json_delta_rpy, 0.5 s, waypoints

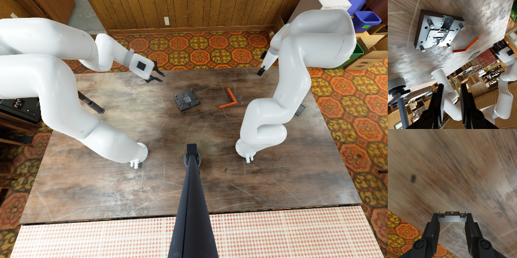R 584 -517 83, 0 4 -100, -77 64 2, 38. L 444 163 212, -19 -82 -55, 73 -49 48, 24. Camera -104 -3 782, 36 -2 -93, -5 -100 0

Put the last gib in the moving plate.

{"right": {"position": {"x": -25.9, "y": 107.5, "z": 33.7}, "rotation": {"roll": 5.8, "pitch": 5.2, "yaw": -31.1}, "grip": 0.00}, "left": {"position": {"x": 19.4, "y": -68.2, "z": 24.1}, "rotation": {"roll": 1.9, "pitch": -34.5, "yaw": -14.9}}}
